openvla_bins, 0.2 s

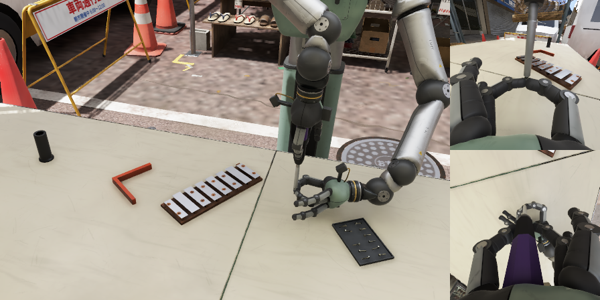R 194 -2 1074, -2 82 57, 42 -51 75, 22, tips 0 -21 144, 23 77 145, 0 18 145, -23 78 145. L 189 113 1150, -100 0 -1, -1 -56 83, 0, tips 0 9 129, 23 -78 145, 0 -5 130, -23 -78 145. Base. Camera 808, 1 -83 -56

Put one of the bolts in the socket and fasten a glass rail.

128 127 128 126 156 147 14 128 128 128 128 128 128 128 128 128 128 128 128 128 128 128 128 128 128 0 128 128 128 128 128 128 128 128 128 128 128 128 128 128 128
